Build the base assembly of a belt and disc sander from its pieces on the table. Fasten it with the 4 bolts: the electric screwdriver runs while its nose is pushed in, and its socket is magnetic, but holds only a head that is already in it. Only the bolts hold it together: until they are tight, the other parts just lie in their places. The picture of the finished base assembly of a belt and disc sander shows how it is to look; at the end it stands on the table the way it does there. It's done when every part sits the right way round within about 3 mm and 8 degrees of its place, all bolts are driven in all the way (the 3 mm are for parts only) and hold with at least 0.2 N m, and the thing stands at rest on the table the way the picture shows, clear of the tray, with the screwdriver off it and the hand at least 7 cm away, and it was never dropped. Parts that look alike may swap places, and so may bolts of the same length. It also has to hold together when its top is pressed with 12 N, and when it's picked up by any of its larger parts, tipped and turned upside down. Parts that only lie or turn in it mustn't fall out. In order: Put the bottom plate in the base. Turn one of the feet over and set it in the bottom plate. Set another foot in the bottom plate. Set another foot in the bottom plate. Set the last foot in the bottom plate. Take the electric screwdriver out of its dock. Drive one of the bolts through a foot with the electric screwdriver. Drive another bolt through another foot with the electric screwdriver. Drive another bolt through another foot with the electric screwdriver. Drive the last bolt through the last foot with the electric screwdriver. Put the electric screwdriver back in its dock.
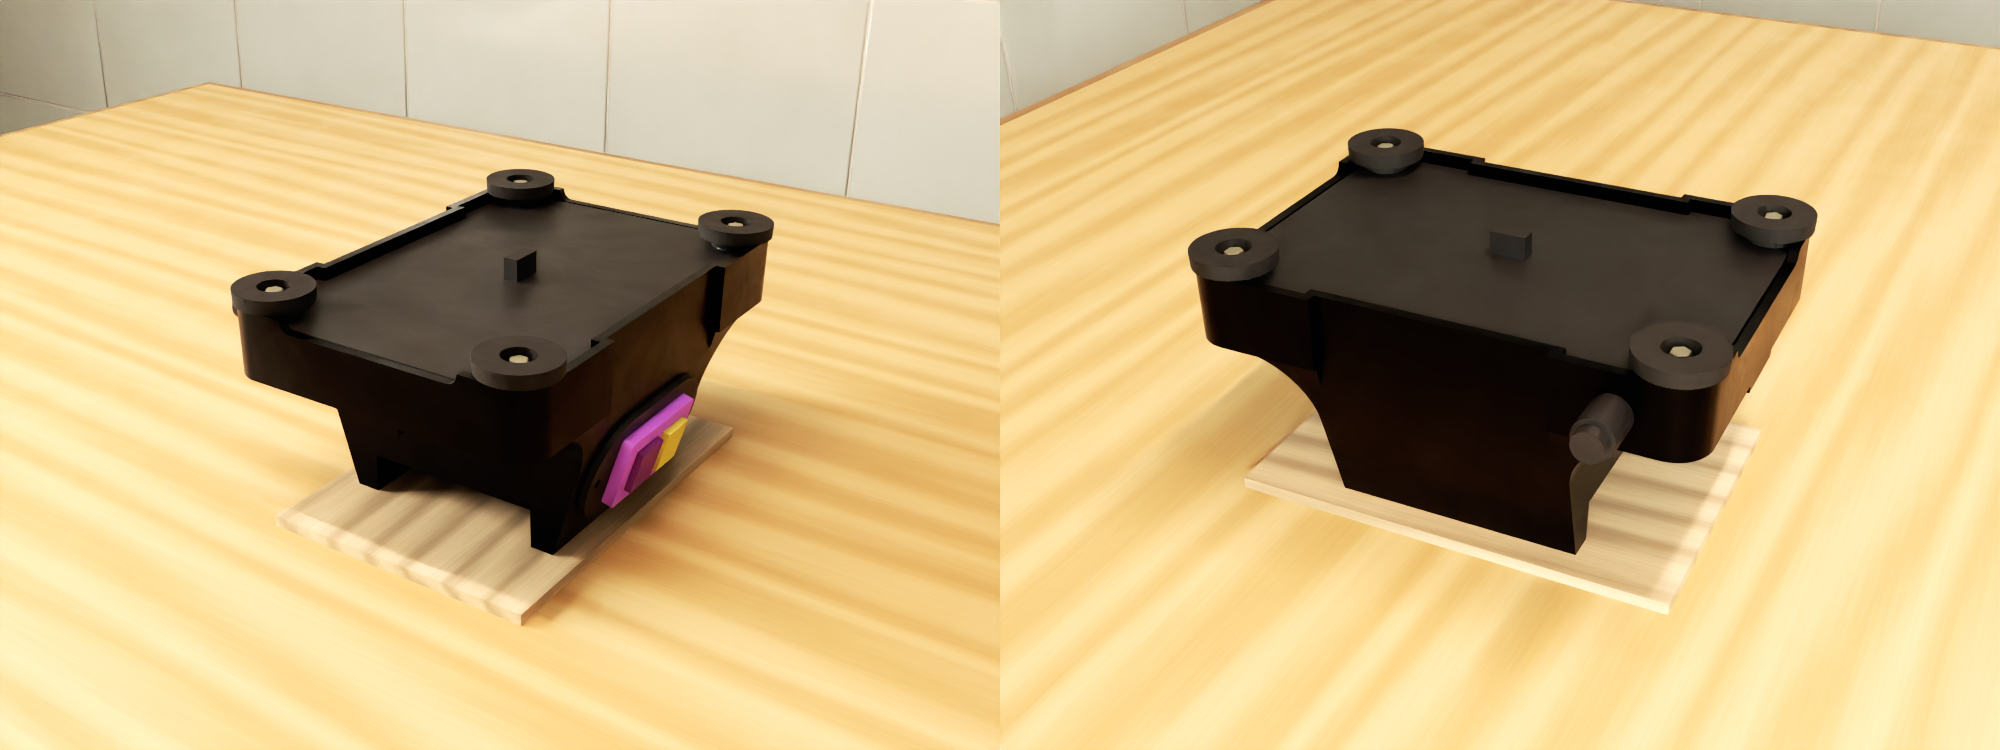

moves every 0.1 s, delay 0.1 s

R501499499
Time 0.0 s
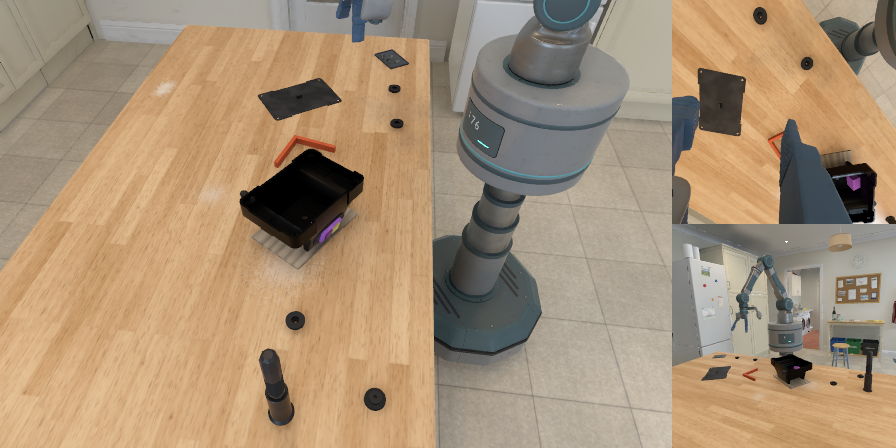C548 R513642544500600500539500408090e570505520

hold
hold
R502498500
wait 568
R499499501500498500500
R496500504500495500500
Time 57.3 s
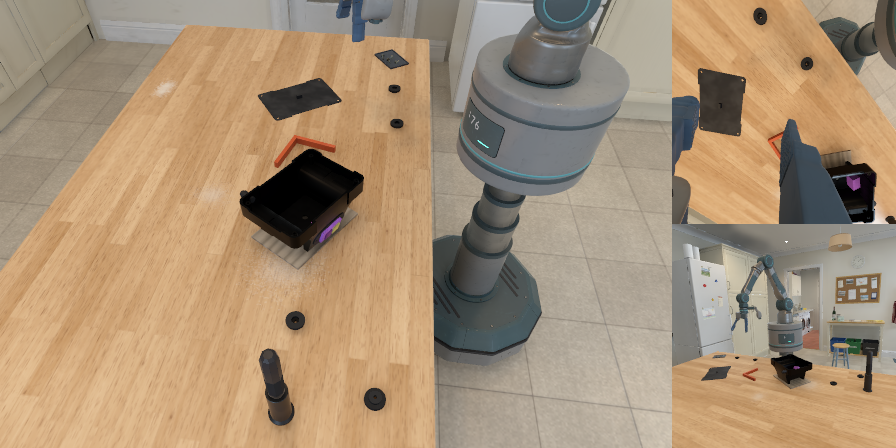C548 R513642544500600500539500408090e570505520

R492501507500491499500
R488502510501487499500
R485502513501484499500
R484502514500483499460
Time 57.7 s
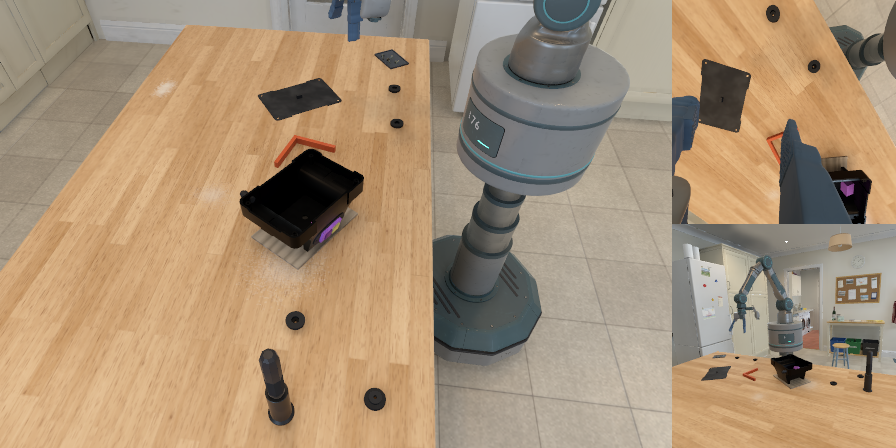C548 R508643548501600501554500416090e566509522

R484501515500483499460
R484502515501482499460
R484502514501482498460
R483502514500482498475
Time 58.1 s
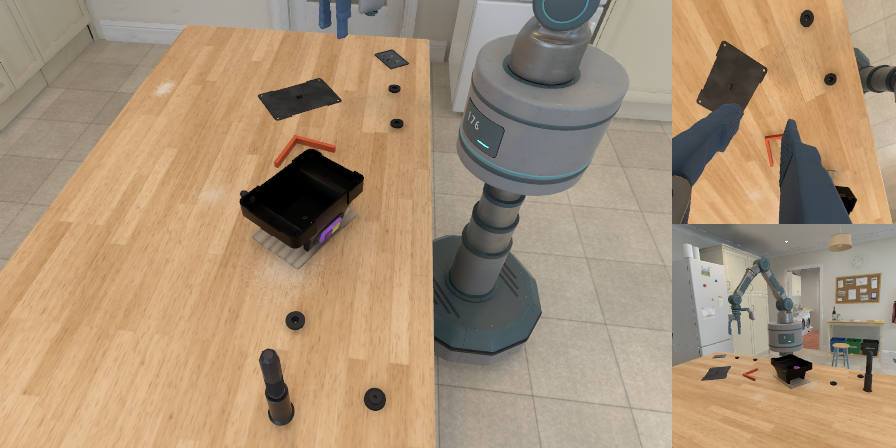C548 R501644554504600501574498433050e560514526

R483502515500482499500
R484502516501482499500
R484502515501483498500
R484502515500483498500
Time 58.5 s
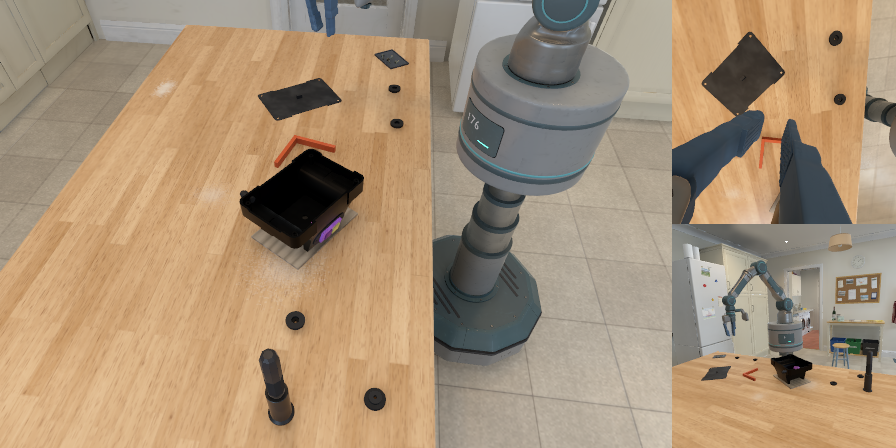C548 R493646561506600503590495456026e554520529

R484503515500482498500
R485502515500482498500
R485502515500483498500
R484502515500483498500
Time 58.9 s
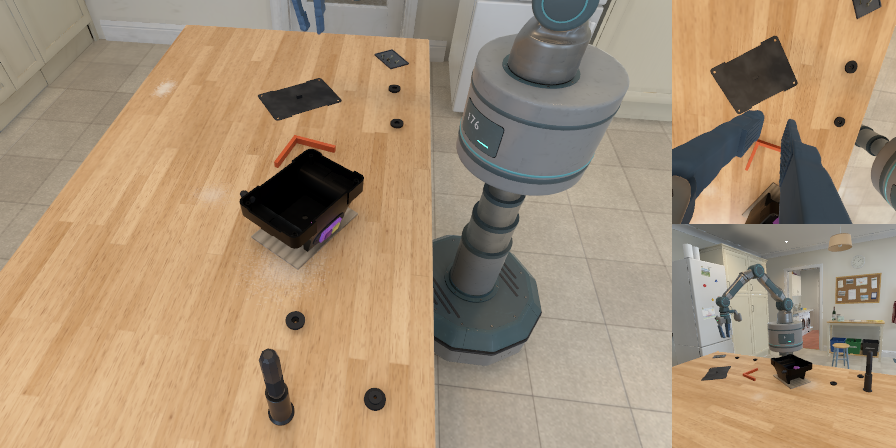C548 R485647568509599504598491482026e548528533

R486502514500484498500
R488501512500486499500
R491501509500489499500
R494500506500492499500
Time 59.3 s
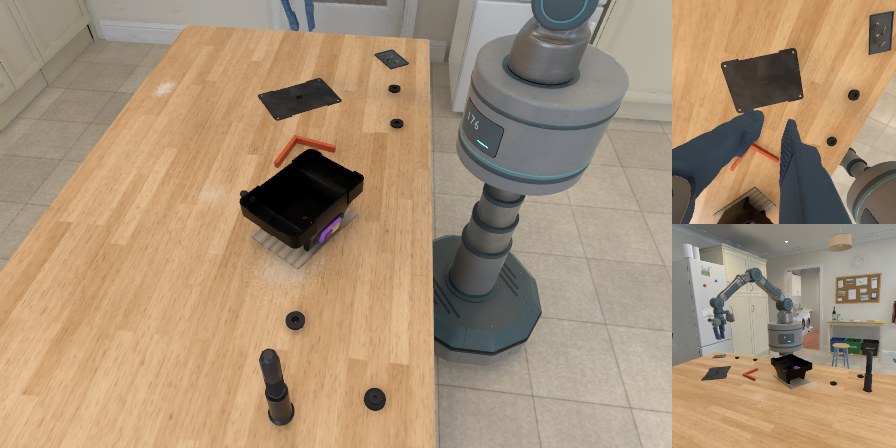C548 R479649574511599505599488504026e544534535

hold
hold
R501498500
hold
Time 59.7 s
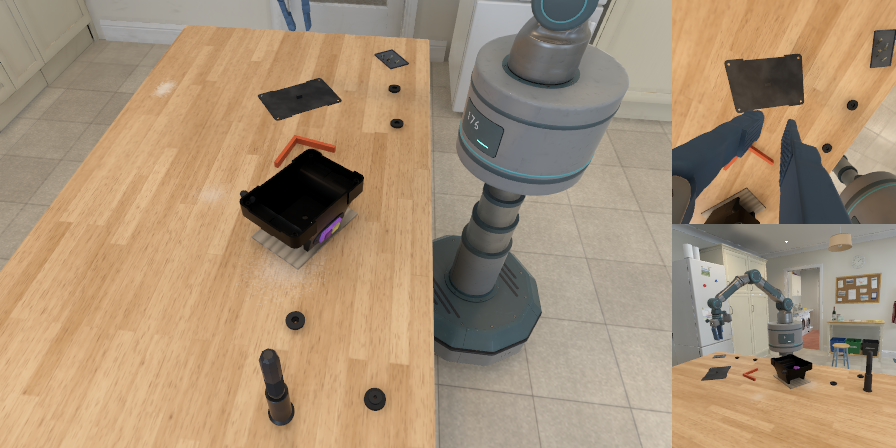C548 R477649575512599506599487509026e543535536

hold
hold
hold
R502501499
R502506499e498510501
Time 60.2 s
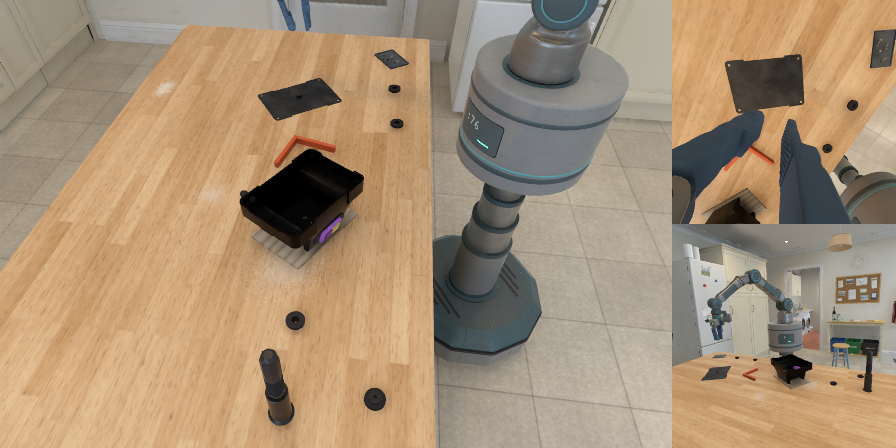C548 R477649575512599506599488509026e543535536

R501511499e499516500
R501516499e499522500
R501520499e499525500
R502525500e499529501
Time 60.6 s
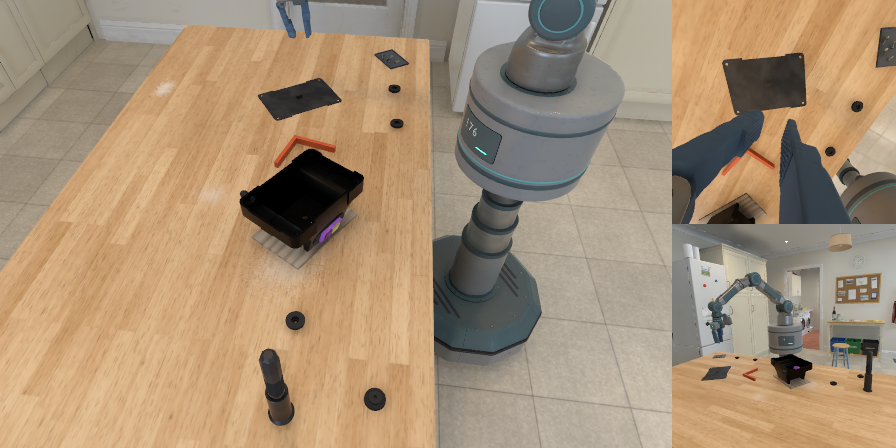C548 R477657575512599506599488509026e543543536

R502528500e499533501
R501531500e499536500
R501533499e501540499
R502534499e502544499
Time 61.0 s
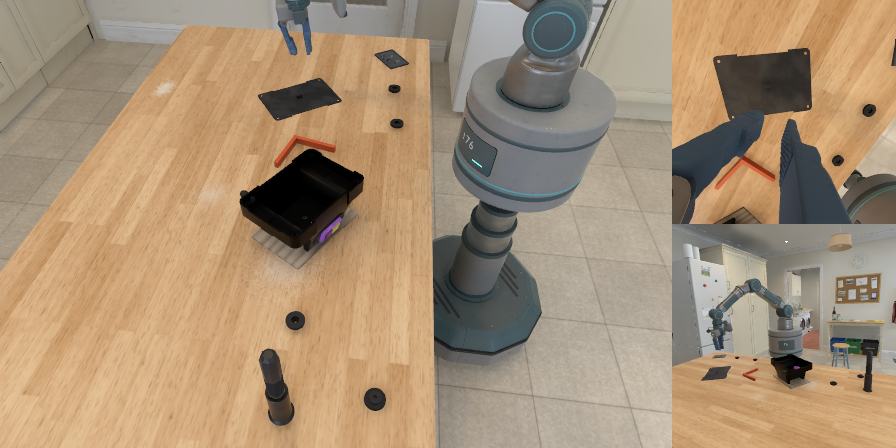C548 R477671575512599506599487509026e542556536

R502534499e504546498
R501534499e506548497
R502532499e508550496
R502530499e510549495
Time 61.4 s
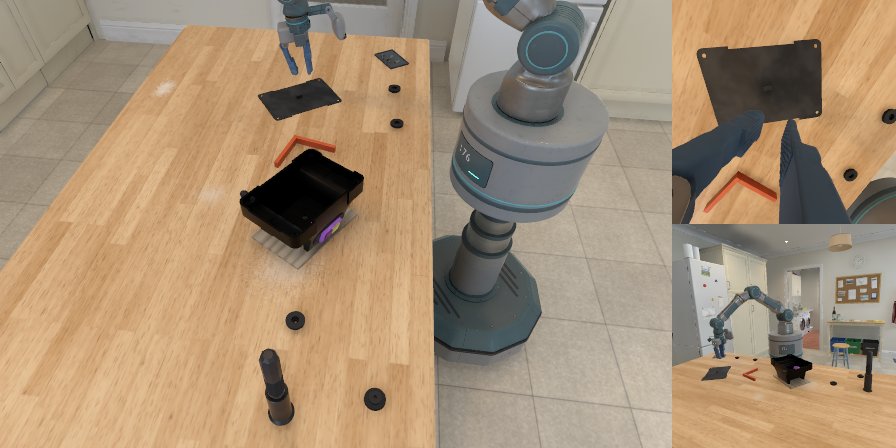C548 R477687575513599506599487509026e540569537

R502526500e511548495
R502522499e512545494
R502518499e513542494
R502513499e513537494
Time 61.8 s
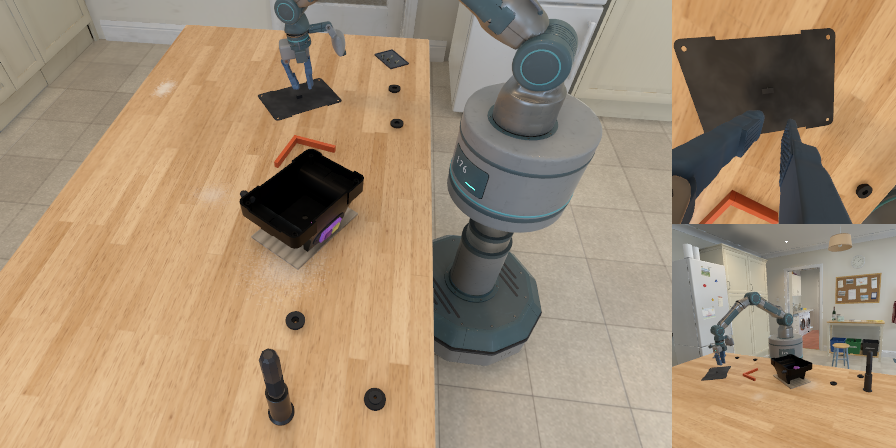C548 R477698575513599506599487509026e540579537

R502507499e512531494
R502502499e511524495
Re509518496
Re506513497
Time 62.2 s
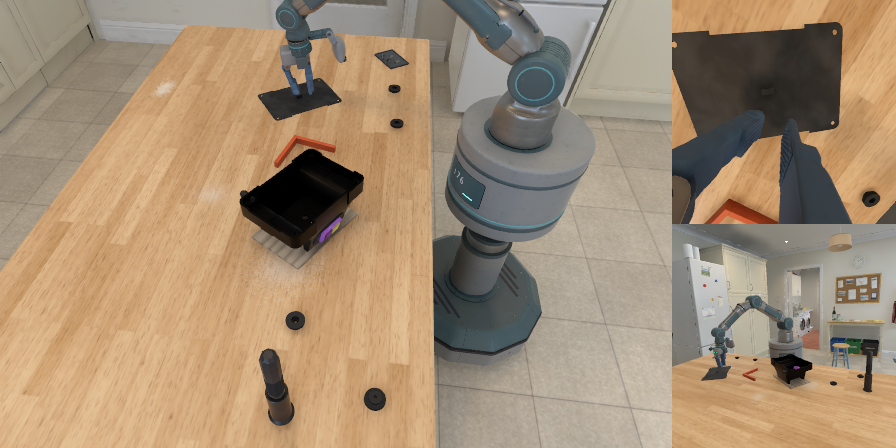C548 R477700575512599506599487509026e542585536

hold
hold
hold
R501500500
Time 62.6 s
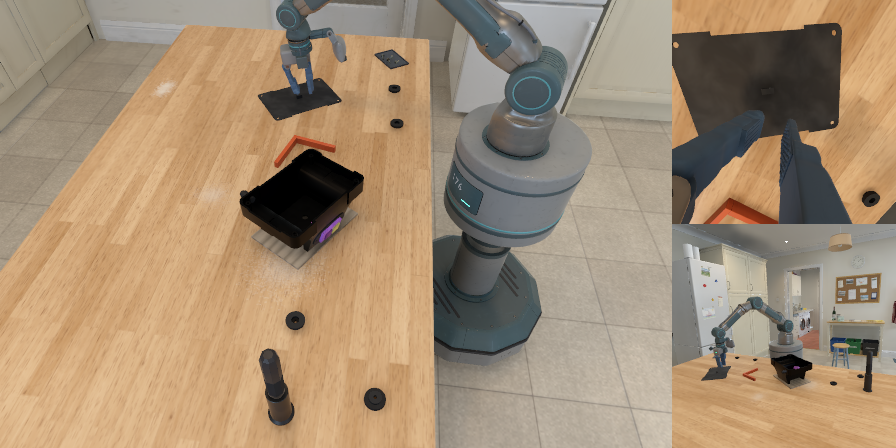C548 R477700575512599506599488509026e543586536

hold
hold
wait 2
R500499501500497500500
R498499504500495499500
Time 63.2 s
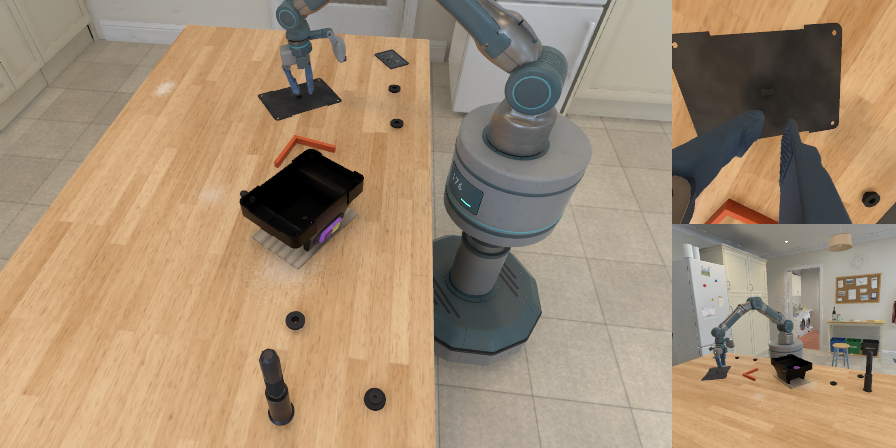C548 R477700575512599506599487510026e543587536

R496499507500492499500
R494499509499488498500
R493499511499486497500
R491499512499485497500
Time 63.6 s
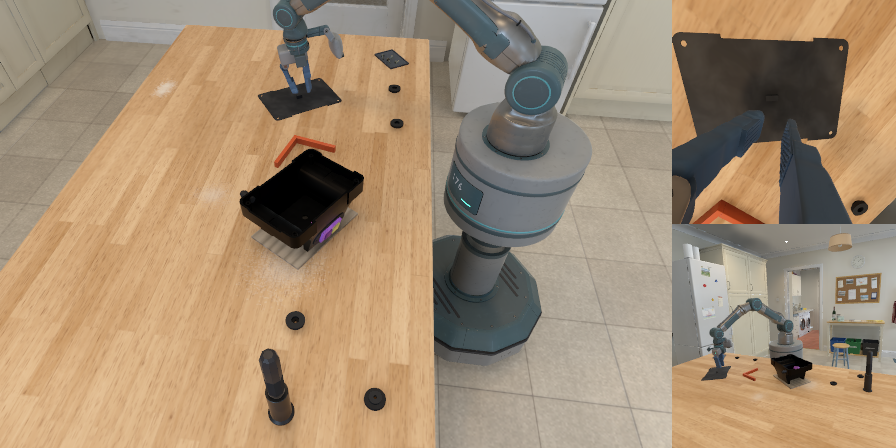C548 R475700579514599507596485524026e540591538

R492500511499486498500
R493501510500487498500
R497505509500490498500
R499511506500493499500
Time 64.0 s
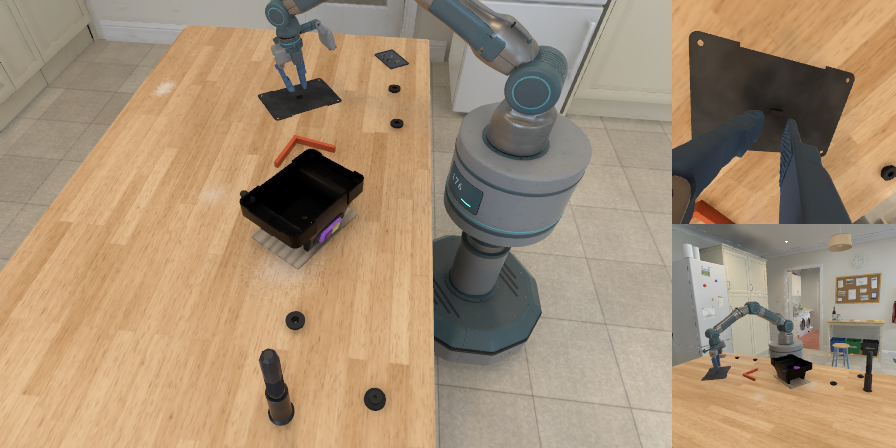C548 R471701583516598509588482544026e538598540

R501513504
R502511502
R503506501
R502501500500500500500
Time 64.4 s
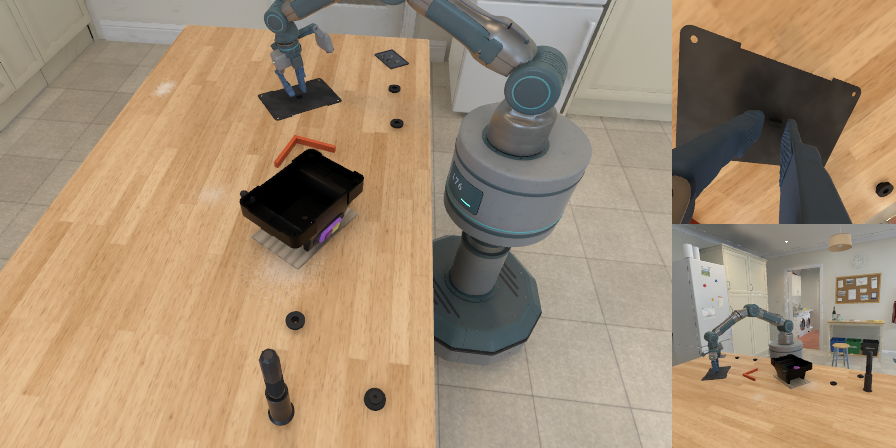C548 R471707585517598509586481547026e537601541

hold
hold
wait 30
R502499499
R502501499
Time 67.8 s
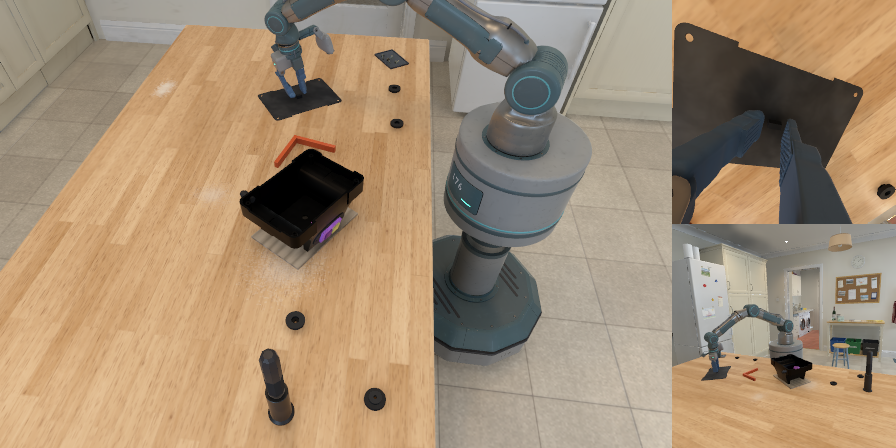C548 R471707585517598509586481547026e536601541

R503502499
R503504499
R503504500
R502503500
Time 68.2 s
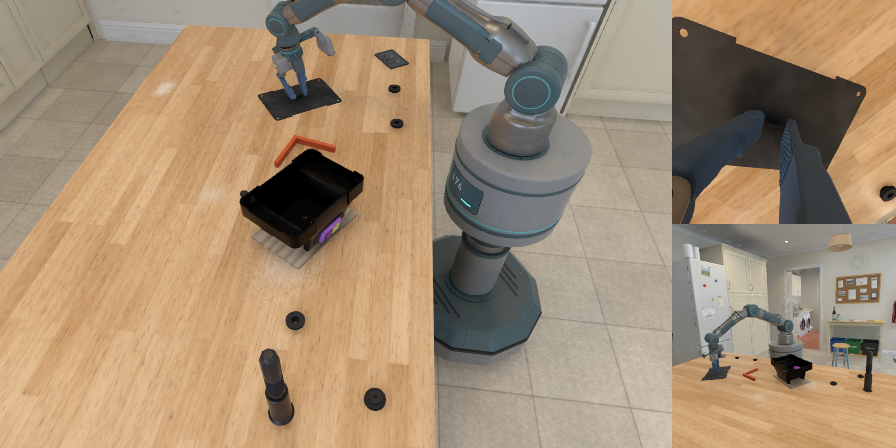C548 R472709585517598509586481547026e536601541

R502502500
R502502500
R502502499
R501501499
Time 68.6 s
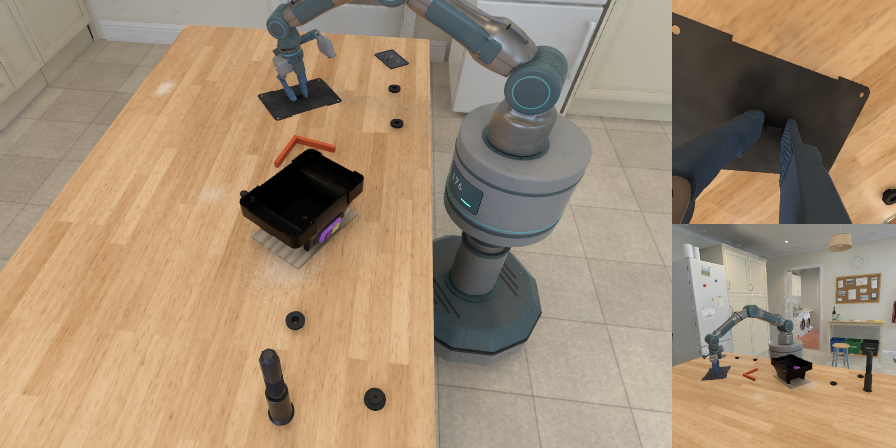C548 R472711585517598509586481547026e536602541

R501500499
hold
R502499500
R502500500
hold
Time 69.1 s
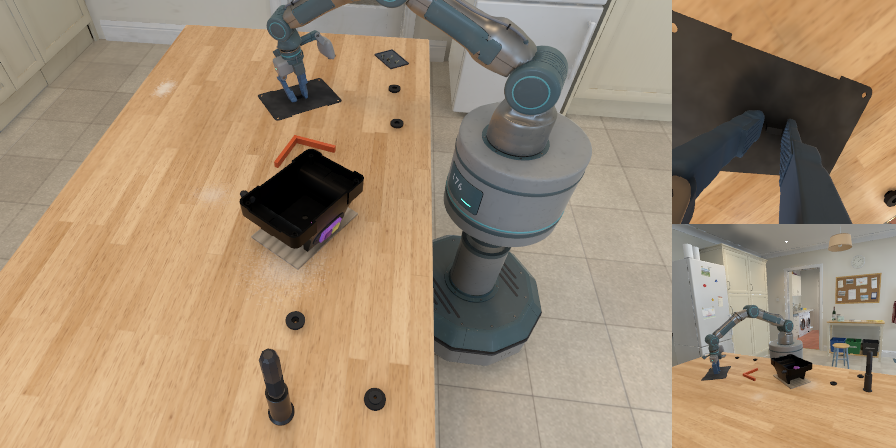C548 R472711585517598509586481547026e536602541

R501498500
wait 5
R501499499500500500494
hold
R500500498500500501483
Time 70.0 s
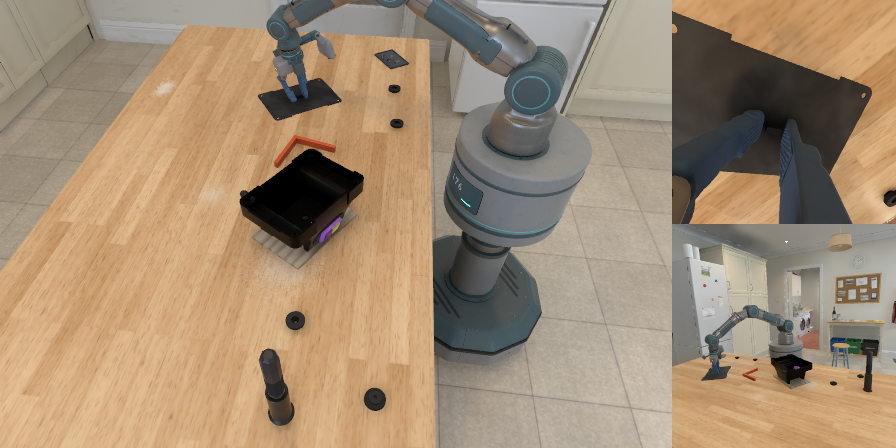C548 R472711585517598509586481547026e536602541

hold
R500500499
hold
hold
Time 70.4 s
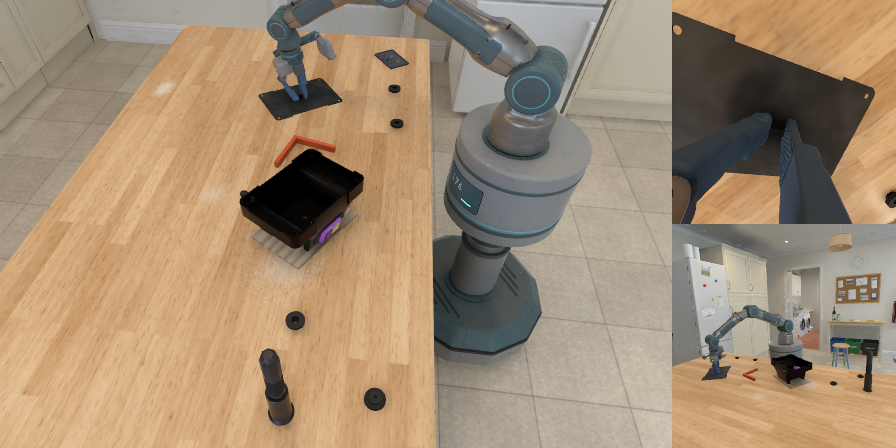C548 R472711585516598509586481547017e536602541

R500498499
R500496499
R500494499
R501490500
R502490500
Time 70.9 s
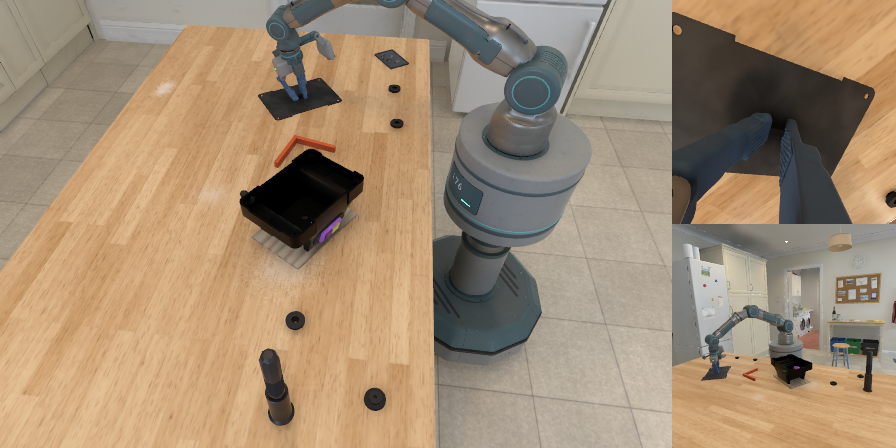C548 R471711585516598509586481548017e536602541

R502493500
hold
hold
hold
